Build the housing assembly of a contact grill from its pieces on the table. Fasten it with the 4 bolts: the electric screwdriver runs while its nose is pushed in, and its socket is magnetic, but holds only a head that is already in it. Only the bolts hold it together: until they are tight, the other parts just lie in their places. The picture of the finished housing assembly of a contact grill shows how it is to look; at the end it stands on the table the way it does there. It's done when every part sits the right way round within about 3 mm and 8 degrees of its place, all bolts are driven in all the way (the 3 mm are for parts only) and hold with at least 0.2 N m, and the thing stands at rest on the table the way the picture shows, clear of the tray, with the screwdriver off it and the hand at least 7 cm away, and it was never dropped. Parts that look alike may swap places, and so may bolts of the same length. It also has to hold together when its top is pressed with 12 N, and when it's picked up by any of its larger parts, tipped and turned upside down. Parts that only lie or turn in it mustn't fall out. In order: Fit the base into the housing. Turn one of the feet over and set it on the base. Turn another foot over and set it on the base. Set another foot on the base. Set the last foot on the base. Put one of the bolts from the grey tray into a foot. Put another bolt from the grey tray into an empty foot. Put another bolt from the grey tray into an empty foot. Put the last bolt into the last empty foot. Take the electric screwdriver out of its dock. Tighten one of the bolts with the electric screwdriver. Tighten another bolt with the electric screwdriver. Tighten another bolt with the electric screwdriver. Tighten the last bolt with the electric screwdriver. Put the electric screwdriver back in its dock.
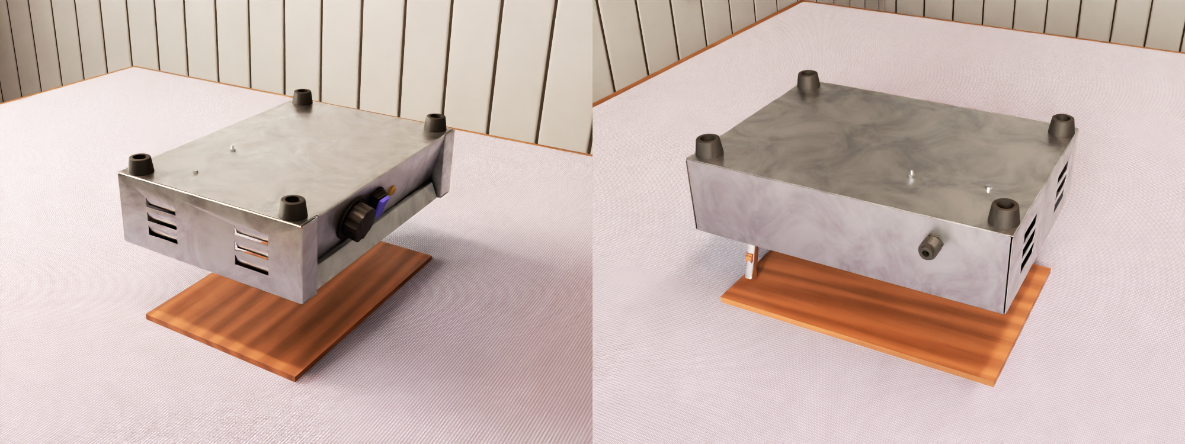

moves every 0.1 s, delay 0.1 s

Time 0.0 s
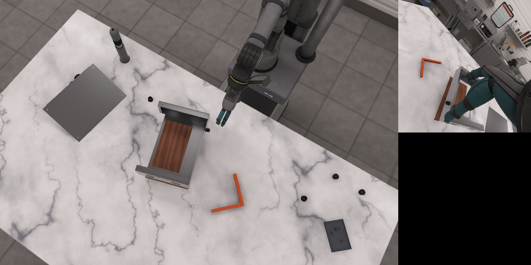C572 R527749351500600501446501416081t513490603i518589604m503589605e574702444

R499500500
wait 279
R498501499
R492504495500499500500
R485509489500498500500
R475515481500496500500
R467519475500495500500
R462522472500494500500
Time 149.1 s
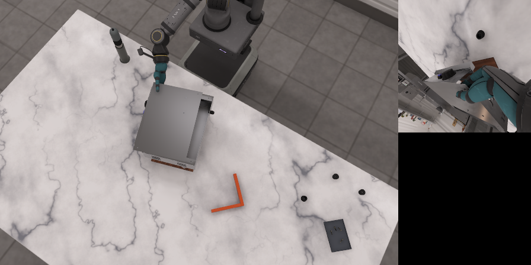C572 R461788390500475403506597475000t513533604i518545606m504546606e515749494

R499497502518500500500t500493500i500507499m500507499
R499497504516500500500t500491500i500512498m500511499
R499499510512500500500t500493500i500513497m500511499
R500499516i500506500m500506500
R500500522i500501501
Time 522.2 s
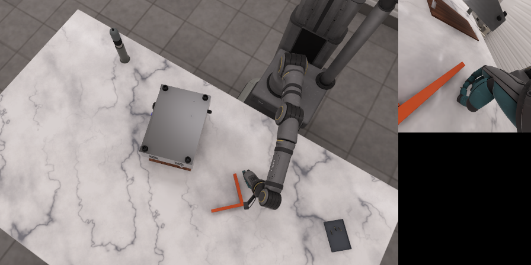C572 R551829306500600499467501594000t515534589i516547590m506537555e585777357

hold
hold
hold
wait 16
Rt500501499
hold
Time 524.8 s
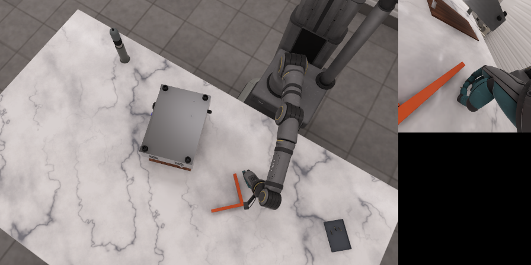C572 R551829306500600499467501594000t515535589i516547590m506537555e585777357

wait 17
R500501500
R500498500
R500496500
R500493500i500498500
R499493500
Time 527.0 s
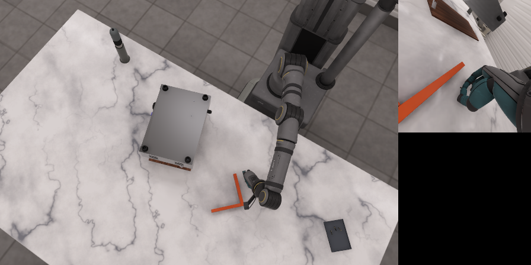C572 R551829305500600499466501594000t515535589i516547590m506537555e585776357

Rt500502499
Ri500498499
hold
hold
hold
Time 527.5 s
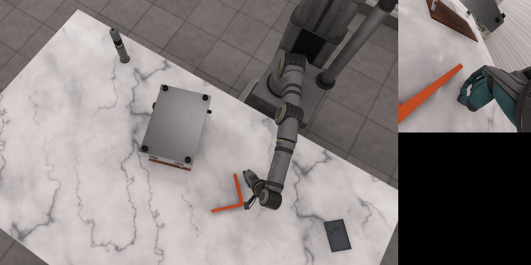C572 R551827305500600499466501594000t515535589i516546591m506537555e585776357

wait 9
Ri501497499
Rt501502500
hold
hold
Rt500503499i500497498
hold
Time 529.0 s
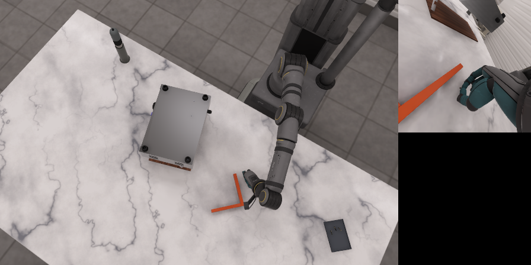C572 R551827305500600499466501594000t515535590i516546591m506537555e585776357

hold
hold
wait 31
R499497501
R499493501
R495485502500496500500
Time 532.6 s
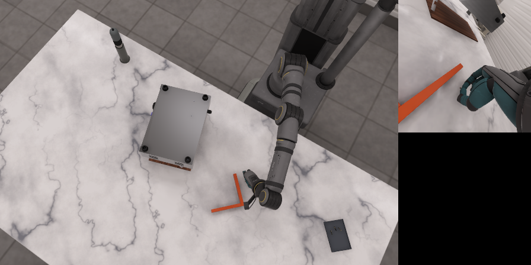C572 R551827305500600499466501594000t515535590i516546591m506537555e585776357

R487475503501490499500
R478467506501483498500
R470463509501477498500
R465462511501473498500
R463462512502471499500
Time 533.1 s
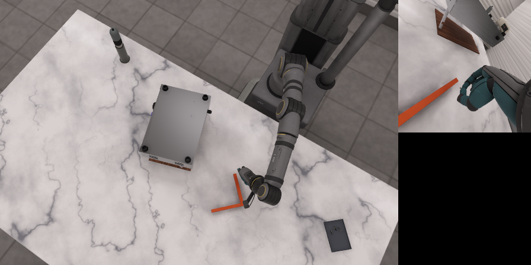C572 R544816307502600500450501586000t515535590i516546591m506537555e585768360

R461462512502470499500
R462462512502470499500
R462461512502470499500
R462462512503470499500
R462462512503470499500
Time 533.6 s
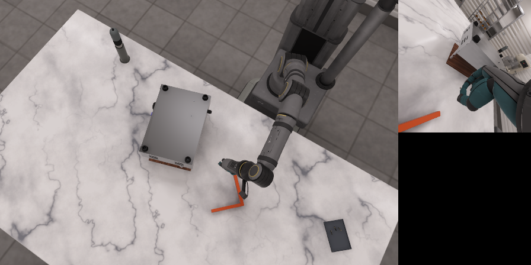C572 R529800312504600504419501558000t515535590i516546591m506537555e584753369

R462463512503470499500
R461465512502470500500
R460470512502469500500
R458477513503467500500
R457484513503466500500
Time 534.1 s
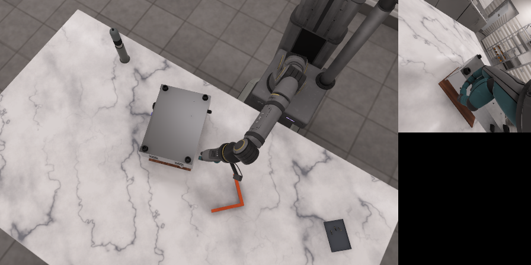C572 R509782318501599510400500509000t515535590i516546591m506537555e579745378

R458493512503467501500
R461502511502469501500
R469509509502475501500
R481512506501485500500
R492510502500493500500
